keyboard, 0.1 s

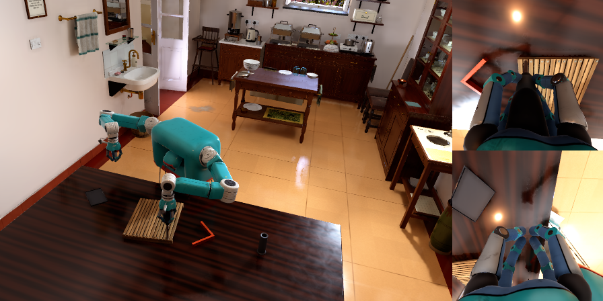R -596 1140 1819, 1 100 -1, 85 0 52, 13, tips 0 -13 123, 13 0 123, 0 13 123, -13 0 123. L -198 1148 1310, -3 100 -4, -76 -5 -65, 22, tips 0 18 122, 19 0 122, 0 -17 122, -14 0 122. Base. Camera 2069, 4 49 87, 100 -8 0

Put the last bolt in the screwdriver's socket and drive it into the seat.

R> x1 L> x15
